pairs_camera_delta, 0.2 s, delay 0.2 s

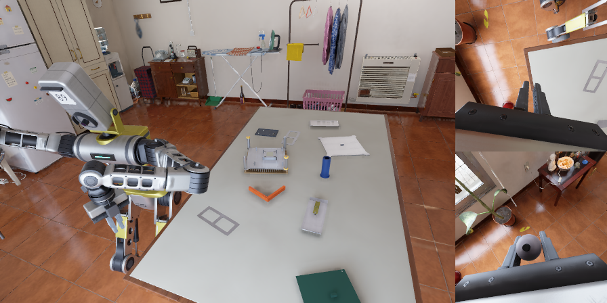R -871 190 897, -36 92 14, -63 -35 69, 35. L -349 239 832, 10 85 52, 71 -43 55, 11. Base. Camera 873, -9 -85 -52

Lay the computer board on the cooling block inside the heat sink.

R: position x=+1 y=-1 z=+0 rotation rx=-0.1 ry=+0.0 rz=+0.0 grip=-20 | L: position x=+1 y=-1 z=+1 rotation rx=-0.1 ry=+0.0 rz=+0.1 | base forward=+53 left=-1 turn_left=-0.5
